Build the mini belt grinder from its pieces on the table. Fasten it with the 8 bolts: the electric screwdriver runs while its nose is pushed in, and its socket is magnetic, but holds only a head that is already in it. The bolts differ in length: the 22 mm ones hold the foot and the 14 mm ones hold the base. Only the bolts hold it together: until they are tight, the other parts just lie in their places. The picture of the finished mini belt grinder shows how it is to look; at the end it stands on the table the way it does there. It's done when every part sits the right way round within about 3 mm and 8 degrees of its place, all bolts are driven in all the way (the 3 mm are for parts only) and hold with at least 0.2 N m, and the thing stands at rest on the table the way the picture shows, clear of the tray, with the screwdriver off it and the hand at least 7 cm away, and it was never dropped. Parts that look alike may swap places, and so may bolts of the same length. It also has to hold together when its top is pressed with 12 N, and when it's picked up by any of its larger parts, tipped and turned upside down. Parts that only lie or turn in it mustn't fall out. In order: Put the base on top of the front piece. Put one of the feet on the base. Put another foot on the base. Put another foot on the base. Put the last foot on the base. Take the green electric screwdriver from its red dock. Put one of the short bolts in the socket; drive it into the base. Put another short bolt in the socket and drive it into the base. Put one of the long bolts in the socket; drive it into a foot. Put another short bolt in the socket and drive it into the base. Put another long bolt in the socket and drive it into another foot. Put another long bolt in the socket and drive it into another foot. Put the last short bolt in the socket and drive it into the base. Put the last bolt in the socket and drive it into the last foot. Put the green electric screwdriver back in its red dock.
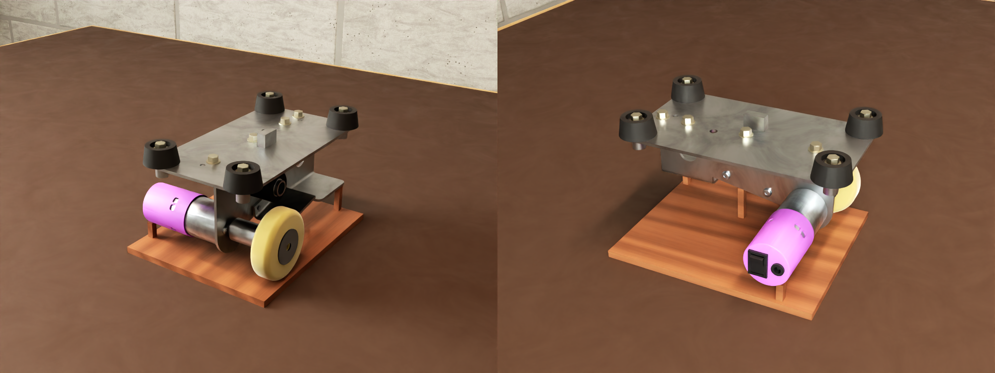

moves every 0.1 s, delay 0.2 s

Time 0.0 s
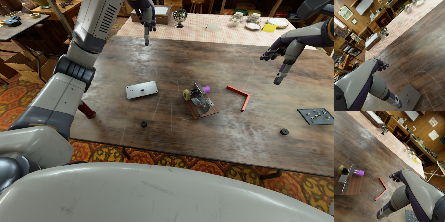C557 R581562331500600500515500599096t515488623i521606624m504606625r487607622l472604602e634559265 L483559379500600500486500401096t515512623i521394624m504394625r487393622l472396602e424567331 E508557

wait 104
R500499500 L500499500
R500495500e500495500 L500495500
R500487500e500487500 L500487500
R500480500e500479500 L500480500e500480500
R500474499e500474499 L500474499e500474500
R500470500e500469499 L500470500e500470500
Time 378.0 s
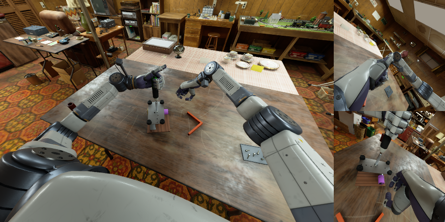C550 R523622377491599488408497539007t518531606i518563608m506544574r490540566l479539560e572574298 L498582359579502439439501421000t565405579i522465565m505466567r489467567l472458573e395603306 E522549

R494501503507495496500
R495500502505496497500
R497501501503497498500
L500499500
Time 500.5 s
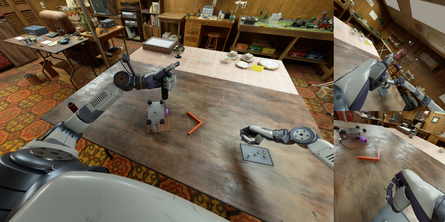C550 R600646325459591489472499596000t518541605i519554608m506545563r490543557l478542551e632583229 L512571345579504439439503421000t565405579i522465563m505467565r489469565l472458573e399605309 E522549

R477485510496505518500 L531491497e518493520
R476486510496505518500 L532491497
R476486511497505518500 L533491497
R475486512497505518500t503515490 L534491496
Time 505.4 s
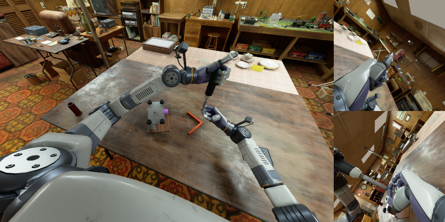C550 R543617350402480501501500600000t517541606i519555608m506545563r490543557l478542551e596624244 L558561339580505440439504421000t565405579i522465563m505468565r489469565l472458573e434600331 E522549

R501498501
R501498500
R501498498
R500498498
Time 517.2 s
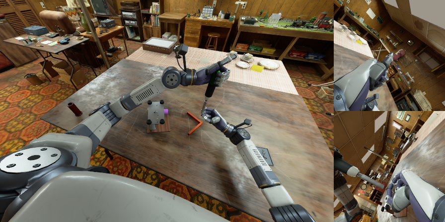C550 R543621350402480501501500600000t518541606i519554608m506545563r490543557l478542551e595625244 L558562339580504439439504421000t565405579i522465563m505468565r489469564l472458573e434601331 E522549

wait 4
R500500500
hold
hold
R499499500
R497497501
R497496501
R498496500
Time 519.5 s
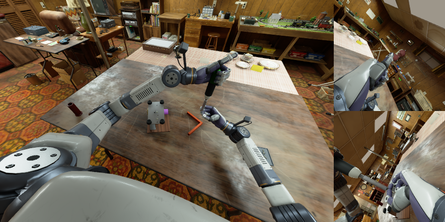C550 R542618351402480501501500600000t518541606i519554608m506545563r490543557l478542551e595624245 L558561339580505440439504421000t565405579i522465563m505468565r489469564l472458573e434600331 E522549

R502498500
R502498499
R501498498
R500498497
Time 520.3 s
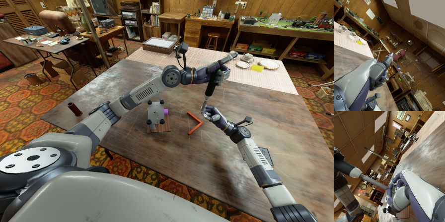C550 R542617350402480501501500600000t518541606i519554608m506545563r490543557l478542551e595624244 L558561339580505440439504421000t565405579i522465563m505468565r489469564l472458573e434600331 E522549

R501502499
hold
R500500500
hold
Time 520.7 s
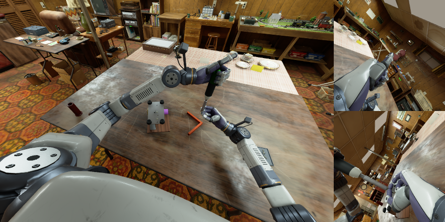C550 R542618350402479501501500600000t518541606i519554608m506545563r490543557l478542551e595625244 L558561339580505440439504420000t565405579i522465563m505468565r489469564l472458573e434601331 E522549

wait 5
R500500500
R500502500
R500505500
R499507500
R499508500e500500501
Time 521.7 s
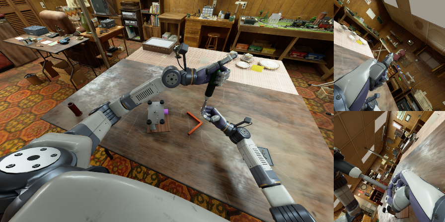C550 R542619350402480501501500600000t518541606i519554608m506545563r490543557l478542551e595625244 L558562339580505440439504421000t565405579i522465563m505468565r489469564l472458573e434601331 E522549

hold
hold
hold
hold
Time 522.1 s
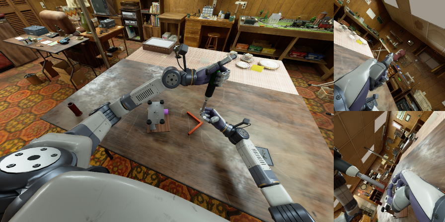C550 R542621351402480501501500600000t518541606i519554608m506545563r490543557l478542551e595625244 L558562339580504440439504421000t565405579i522465563m505468565r489469564l472458573e434601331 E522549

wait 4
Ri504484486
hold
hold
R501499500t502515492
R502497500
R502496500
R501496500
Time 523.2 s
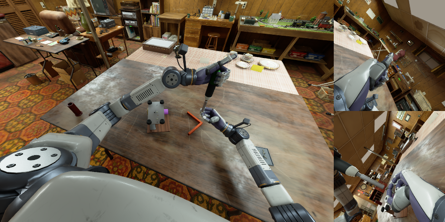C550 R542621351402480501501500600000t518541606i519554608m506545563r490543557l478542551e595625244 L558562339580504439439504421000t565405579i522465563m505468565r489469564l472458573e434601331 E522549

R500496500
R499495500
R499495501
R499495501
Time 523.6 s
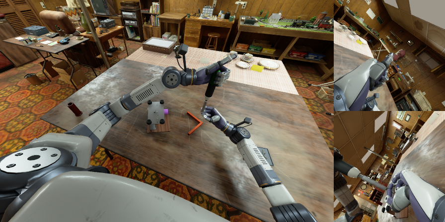C550 R543619351402480501501500600000t518541606i519554608m506545563r490543557l478542551e595624244 L558562339580504439439504421000t565405579i522465563m505468565r489469564l472458573e434601331 E522549

R499494501
R499494501
R499495501
R498497501
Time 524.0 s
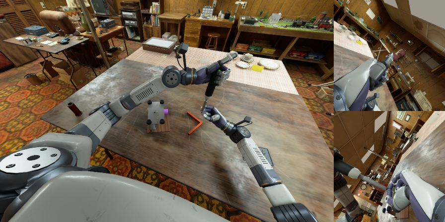C550 R542618351402480501501500600000t518541606i519554608m506545563r490543557l478542551e596624245 L558561339580504440439504421000t565405579i522465563m505468565r489469564l472458573e434601331 E522549

hold
R500498501
hold
R502499500
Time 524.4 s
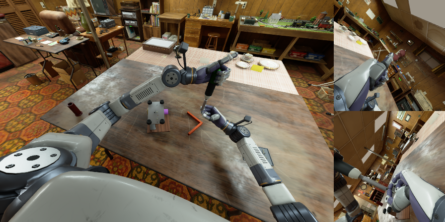C550 R542618351402480501501500600000t517541606i519554608m506545563r490543557l478542551e596624245 L558561339580505440439505421000t565405579i522465563m505468565r489469564l472458573e434600331 E522549

R502499499
R502499498
R500498497
hold
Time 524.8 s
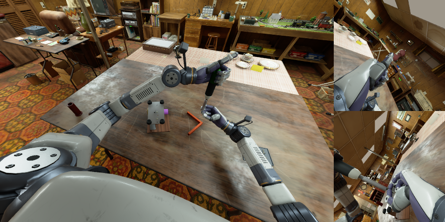C550 R543618351402480501501500600000t517541606i519554608m506545563r490543557l478542551e596624245 L558561339580505440439505421000t565405579i522465563m505468565r489469564l472458573e434600331 E522549

R499498499
R498499499
R499501500
R501503500
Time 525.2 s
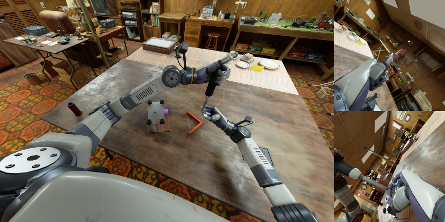C550 R543617351402480501501500600000t517541606i519554608m506545563r490543557l478542551e596624245 L558561339580504440439504421000t565405579i522465563m505468565r489469564l472458573e434601331 E522549

hold
hold
R500500499
hold
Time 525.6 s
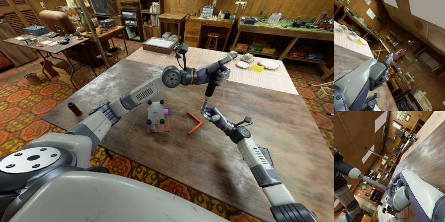C550 R543618351402479501501500600000t517541606i519554608m506545563r490543557l478542551e595624245 L558561339580504440439504421000t565405579i522465563m505468565r489469564l472458573e434601331 E522549

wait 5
R500501500
R500503500
R500506500
R500508500t504515491
R499507500
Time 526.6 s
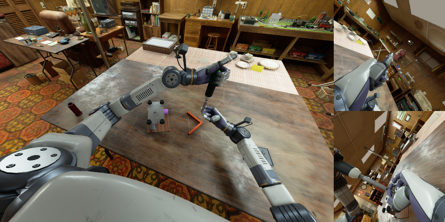C550 R543619351402480501501500600000t518541606i519554608m506545563r490543557l478542551e595624245 L558562339580504440439504421000t565405579i522465563m505468565r489469564l472458573e434601331 E522549

R499504500
hold
hold
hold
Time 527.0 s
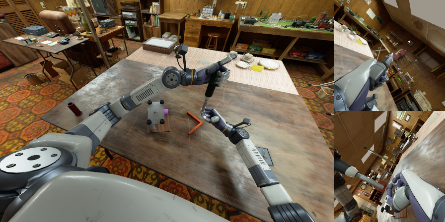C550 R543621351402480501501500600000t518541606i519554608m506545563r490543557l478542551e594625245 L558562339580504439439504421000t565405579i522465563m505468565r489469564l472458573e434601331 E522549

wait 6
R500499499
R500499497
R500498495
R500497496
R501496498
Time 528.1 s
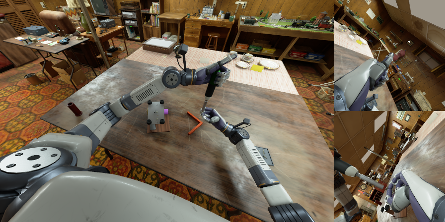C550 R543621350402480501501500600000t518541606i519554608m506545563r490543557l478542551e594625244 L558562339580504439439504421000t565405579i522465563m505468565r489469564l472458573e434601331 E522549

R501496499
R500496500
R499496500
R499495501
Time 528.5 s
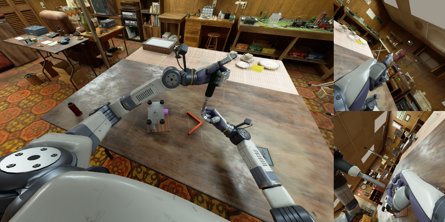C550 R543620349402480501501500600000t518541606i519554608m506545563r490543557l478542551e595625243 L558562339580504439439504421000t565405579i522465563m505468565r489469564l472458573e434601331 E522549

R499495501
R499494501
R499494500
R499494500
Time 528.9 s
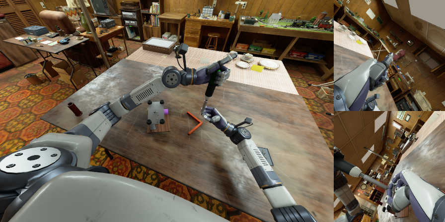C550 R543619350402480501501500600000t518541606i519554608m506545563r490543557l478542551e595625243 L558561339580504440439504421000t565405579i522465563m505468565r489469564l472458573e434601331 E522549

R498495500
hold
R499497501
R500498502
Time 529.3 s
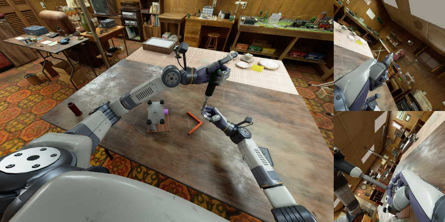C550 R542617350402480501501500600000t518541606i519554608m506545563r490543557l478542551e596624243 L558561339580505440439504421000t565405579i522465563m505468565r489469564l472458573e434600331 E522549

R502498501
hold
R502498499
R501500498
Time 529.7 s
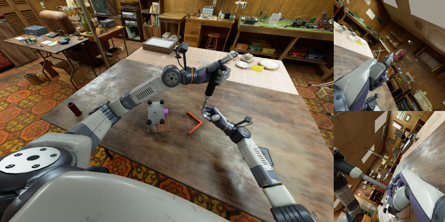C550 R542617350402479501501500600000t517541606i519554608m506545563r490543557l478542551e595624244 L558561339580505440439504421000t565405579i522465563m505468565r489469564l472458573e434600331 E522549

R500499497
R499499497
R498499498
R498500499e503498500
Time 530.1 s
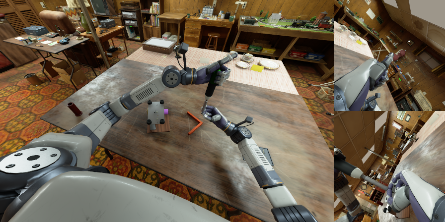C550 R543617350402480501501500600000t518541606i519554608m506545563r490543557l478542551e596624243 L558561339580504440439504421000t565405579i522465563m505468565r489469565l472458573e434601331 E522549

R499502500
R501504500
hold
hold
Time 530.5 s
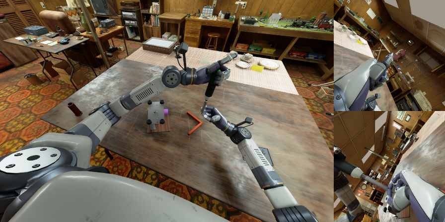C550 R542617349402480501501500600000t518541606i519554608m506545563r490543557l478542551e596624243 L558561339580504440440504420000t565405579i522465563m505468565r489469565l472458573e434601331 E522549

hold
hold
hold
hold
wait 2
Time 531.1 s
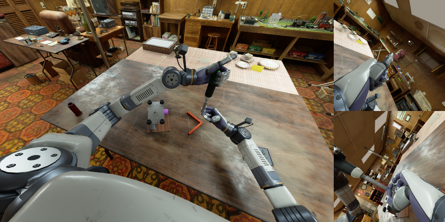C550 R543618349402480501501500600000t518541606i519554608m506545563r490543557l478542551e596624243 L558562339580503440440504420000t565405579i522465563m505468565r489469564l472458573e434601331 E522549

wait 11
Rt503513493i504485488r500500499
R501501500t501506497i501493495
Rt500499500i500501500r499500500
R500501500t500497500i500503500r500500501
Rt500495501i500505500
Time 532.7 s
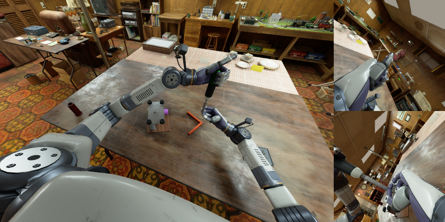C550 R543618349402480501501500600000t518540606i519555608m506545563r490543556l478542551e596624243 L558562339580503440440504420000t565405579i522465563m505468565r489469564l472458573e434601331 E522549

R502501500t499492501i499508500m500499504r501499502l500499502
R505501500i499506500m500499506r500498504l500499503
R512501500r500499503l500499503
R519501500m500500506r500497504l501499506
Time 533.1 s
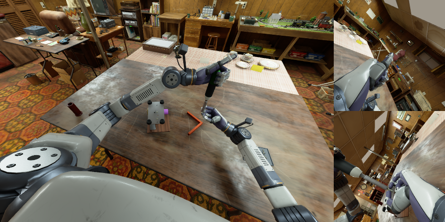C550 R543619349402480501501500600003t518534607i518561608m506545565r490542558l478541552e596624243 L558562339580503440439504421000t565405579i522465563m505468565r489469564l472458573e434601331 E522549

R521500501501498497500t500499499m500500505r500498504
R519499501502496492500m500499505l501499504
R510498502503494488500m500500502r500500502 L494500500
R501498502503493485500m500500502r500501501 L486501501
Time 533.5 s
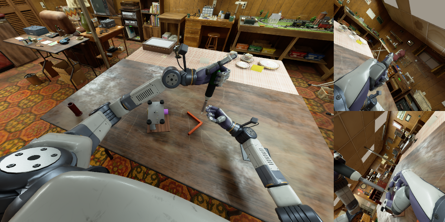C550 R550619350402482499499499600007t517532606i518563608m506544572r490539563l479540558e598623244 L558562339580504440439504421000t565405579i522465563m505468565r489469564l472458573e434601331 E522549

R494496502504492483500r500501501 L476501501
R492496501504491482500r500501501 L469502501500500501500
R491496501504491482500r500501501 L464502501
R492496502504492482500e512479517 L462503501
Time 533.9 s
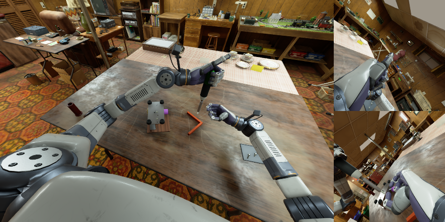C550 R551619350401504488488496599007t517531606i518563608m506544574r490540565l479539559e603616249 L551562340580504440440504420000t565405579i522465563m505468565r489469564l472458573e429601329 E522549

R493496502504491482500r500500501 L460503502
R493496502504491483500 L460503502
R492496502504492483500 L460502502
R491497502504492483500 L462502502500501501500
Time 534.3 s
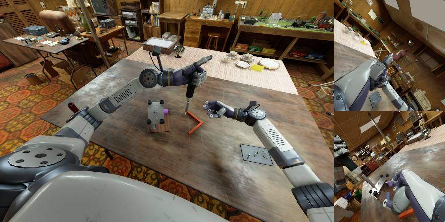C550 R548619350407530477474495597007t517531606i518563608m506544574r490540566l479539559e608608256 L535563341580504440440503420000t565405579i522465563m505468565r489469564l472458573e415601324 E522549

R492497502504492483500 L462505501e471497479
R492497502504491483500 L463509502
R491497502506491483500 L465512501
R489498502507491483500 L469513500
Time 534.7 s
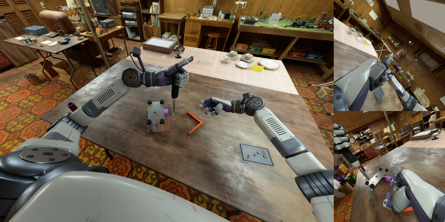C550 R545619351420552469463497593007t517531606i518563608m506544574r490540566l479539559e609600263 L519566341580504440439503420000t565405579i522465563m505468565r489469564l472458573e402601316 E522549

R487500501509492484500 L477514500
R487501501511492486500 L485516500
R487501501512491486500 L493515500
R486501500511491486500e498488510 L498514500
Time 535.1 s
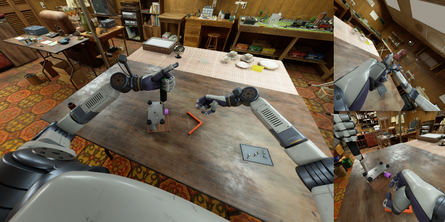C550 R541619351439572467451498587007t517531606i518563608m506544574r490540566l479539559e609594269 L508571342580504440439503420000t565405579i522465563m505468565r489469564l472458573e394602306 E522549

R486501500511492486500 L500509500
R486502500511492487500
R486502500511491487500 L500500499
R486502500512491486500
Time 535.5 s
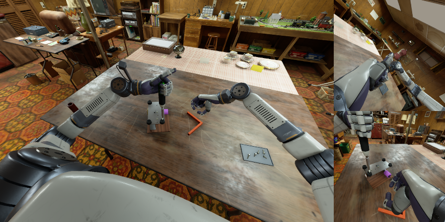C550 R536620352458587474440495580007t517531606i518563608m506544574r490540566l479539559e608589273 L507576342579504439439503421000t565405579i522465563m505468565r489469564l472458573e394605303 E522549

R486502499512492486500
R487502499511492487500
R488502499510493488500
R489502499509493489500
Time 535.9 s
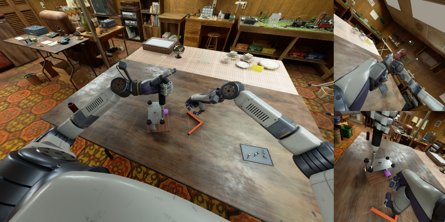C550 R531622352479597485430496571007t517531606i518563608m506544574r490540566l479539559e606586276 L507576342579504439439503421000t565405579i522465563m505468565r489469564l472458573e394605302 E522549

R491502499508494491500
R493502500506495493500e497492506
R493502499505496494500
R495500500504497495500
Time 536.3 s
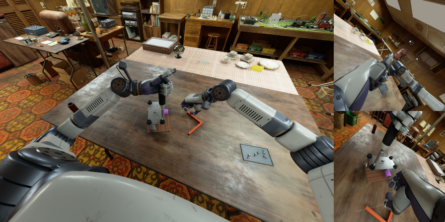C550 R528623353494600496423498564007t517531606i518563608m506544574r490540566l479539559e604584279 L507576342579504439439503421000t565405579i522465563m505468565r489469564l472458573e394605303 E522549

hold
R499500500501499499500
hold
R500500499
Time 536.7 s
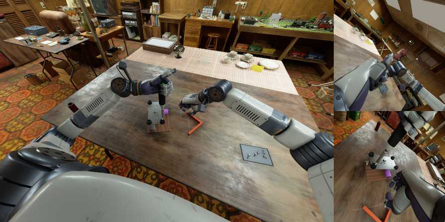C550 R526623353500600500421500561007t517531606i518563608m506544574r490540566l479539559e604581281 L507576342579504439439503421000t565405579i522465563m505468565r489469564l472458573e394605303 E522549

hold
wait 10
L499502499
L499504499
L499504499
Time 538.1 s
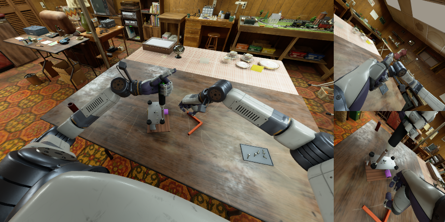C550 R526623353500600500420500561007t517531606i518563608m506544574r490540566l479539559e603581281 L507576342579504439439503421000t565405579i522465563m505468565r489469564l472458573e394605303 E522549

L500503499
L500503499
hold
L500501500
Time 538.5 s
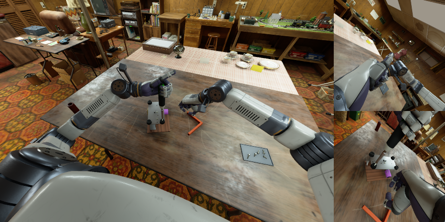C550 R526623353500600500420500561007t517531606i518563608m506544574r490540566l479539559e604581281 L507578341579504439439503421000t565405579i522465563m505468565r489469564l472458573e394606301 E522549

L500502500
L500502499
L500502499
L500499500
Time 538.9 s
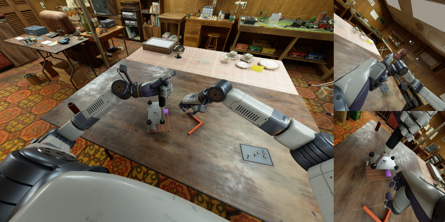C550 R526623353500600500420500561007t517531606i518563608m506544574r490540566l479539559e603581281 L507579341579504439439503421000t565405579i522465563m505468565r489469564l472458573e394607301 E522549

hold
hold
hold
hold
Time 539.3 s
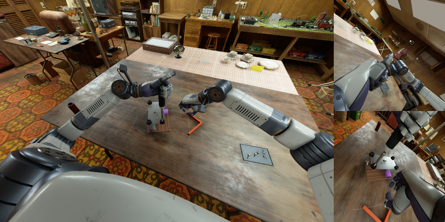C550 R526623353500600500420500561007t517531606i518563608m506544574r490540566l479539559e603581281 L507579341579504439439503421000t565405579i522465563m505468565r489469564l472458573e394606301 E522549

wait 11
L500499499
L500498499
L500497500
hold
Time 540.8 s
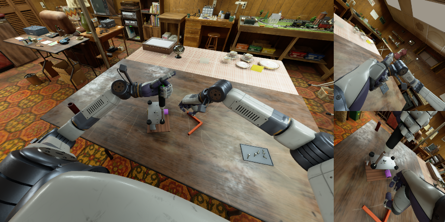C550 R526623353500600500420500561007t517531606i518563608m506544574r490540566l479539559e603581281 L507579341579504439439503421000t565405579i522465563m505468565r489469564l472458573e394607301 E522549

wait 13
L499499499
hold
L499499499
L499500499
